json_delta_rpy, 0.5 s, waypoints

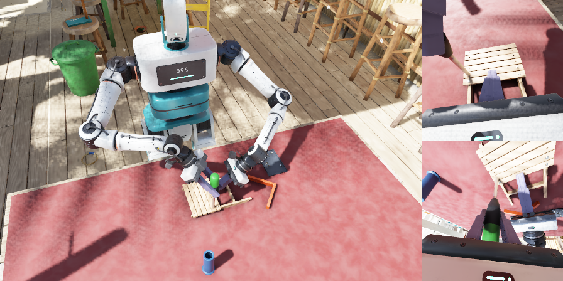R 553 17 161, 36 52 -77, -82 57 0, 35. L 476 28 40, 1 -72 -69, -100 0 -1, 0. Base. Camera 1231 -249 1186, -66 23 -72, 32 95 1

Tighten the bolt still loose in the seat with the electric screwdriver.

{"right": {"position": {"x": 0.6, "y": -0.5, "z": 1.7}, "rotation": {"roll": 0.1, "pitch": 0.0, "yaw": -0.1}, "grip": 0.00}, "left": {"position": {"x": -2.3, "y": 2.5, "z": -10.8}, "rotation": {"roll": 1.1, "pitch": 0.5, "yaw": -0.2}, "grip": 0.03}, "base": {"forward": -0.2, "left": 0.0, "turn_left": 0.0}}
